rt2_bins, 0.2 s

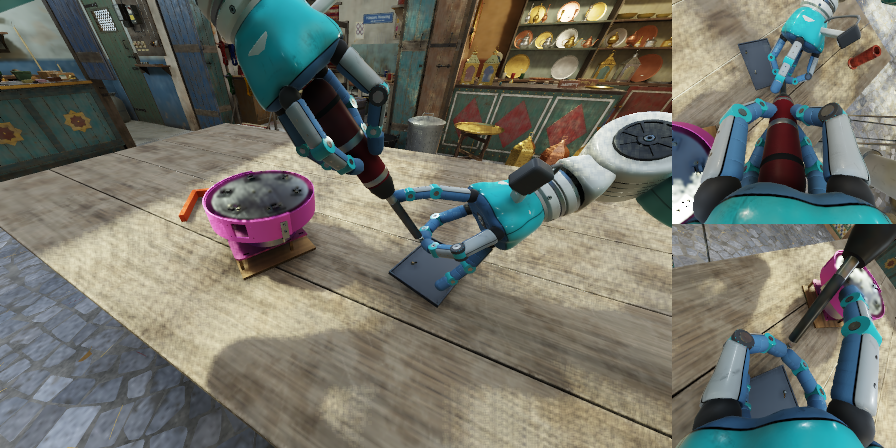R 397 -74 122, -10 84 -53, 98 1 -18, 0, tips 0 -5 111, 75 0 122, 0 6 110, -75 0 122. L 385 18 244, 7 -60 -79, -24 -78 57, 23, tips 0 18 122, 19 0 122, 0 -18 122, -16 0 122. Base. Head 7 37. Camera 163 11 321, 80 10 -60, 13 -99 0

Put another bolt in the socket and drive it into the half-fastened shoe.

0 128 128 128 128 128 128 255 128 128 128 128 128 128 128 128 128 128 128 128 128 127 126 128 128 128 239 128 128 128 128 128 128 128 128 128 128 128 128 128 128 128 128 128
